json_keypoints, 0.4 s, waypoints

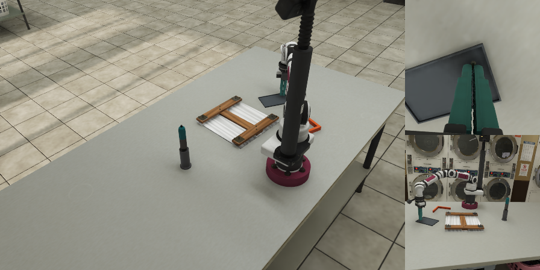R 318 -460 24, 0 0 -100, -84 -54 0, 2. Camera -442 906 975, 55 -55 -62, -73 -68 -5
{"arm": {"points": [317.9, -459.9, 143.9, 326.9, -453.8, 23.9, 308.4, -465.5, 23.9]}}

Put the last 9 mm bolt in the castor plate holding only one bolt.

{"arm": {"points": [314.0, -456.8, 145.6, 319.1, -448.3, 25.6, 308.7, -465.4, 25.6]}}
